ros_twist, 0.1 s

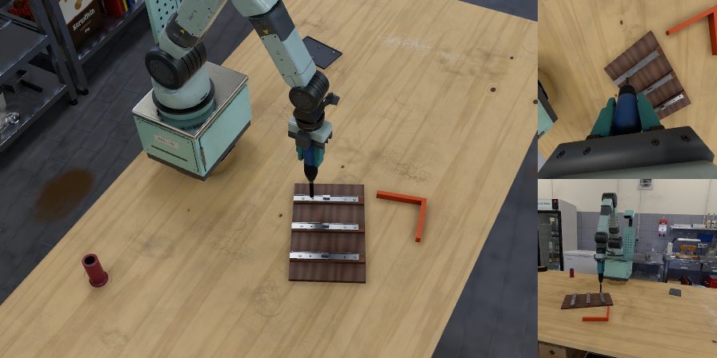R 368 -22 197, 0 0 -100, 100 1 0, 36. Camera 917 -1001 1465, -37 53 -77, 86 51 -6

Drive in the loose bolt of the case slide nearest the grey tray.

twist: {linear: {x: 0.000, y: 0.000, z: 0.000}, angular: {x: 0.00, y: 0.00, z: 0.00}}
gripper: {position: 0.026}
